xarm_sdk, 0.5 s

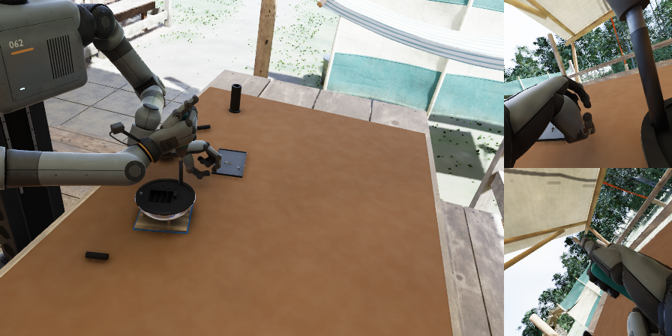R 508 100 1031, -36 88 30, 93 31 19, 0, tips 71 94 78, 24 39 86, 6 32 78, -12 28 72. L 555 167 810, 66 12 -74, -53 -63 -57, 1, tips 17 -34 107, 25 -59 109, 6 -43 75, -13 -40 67. Base. Camera 1068 -659 1478, -36 76 -55, 87 48 10
right.set_servo_cartesian([507.6, 100.0, 1031.5, 32.6, -69.1, -102.3])
right.set_gripper_position(0)
right.move_thumb(70.6, 93.8, 78.5)
right.move_index(23.8, 39.1, 85.7)
right.move_middle(5.6, 32.3, 77.8)
right.move_ring(-11.9, 28.4, 71.7)
left.set_servo_cartesian([555.3, 166.7, 810.5, -142.5, -20.3, -55.0])
left.set_gripper_position(5)
left.move_thumb(17.0, -34.0, 107.2)
left.move_index(25.0, -58.5, 108.6)
left.move_middle(5.6, -43.5, 74.5)
left.move_ring(-13.1, -40.2, 66.7)
base.move(0.0, 0.0, 0.0)

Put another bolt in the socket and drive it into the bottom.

right.set_servo_cartesian([508.6, 98.9, 1041.3, 32.1, -69.0, -101.9])
right.move_thumb(66.6, 95.1, 79.5)
right.move_index(23.8, 38.6, 78.5)
right.move_middle(5.6, 33.1, 69.6)
right.move_ring(-11.9, 29.2, 65.5)
left.set_servo_cartesian([555.4, 166.7, 810.4, -142.6, -20.3, -55.0])
left.set_gripper_position(7)
left.move_thumb(17.0, -33.6, 107.2)
left.move_index(24.6, -58.6, 108.5)
left.move_middle(5.6, -43.5, 74.6)
left.move_ring(-13.1, -40.2, 66.8)
base.move(-0.1, 0.0, 0.0)
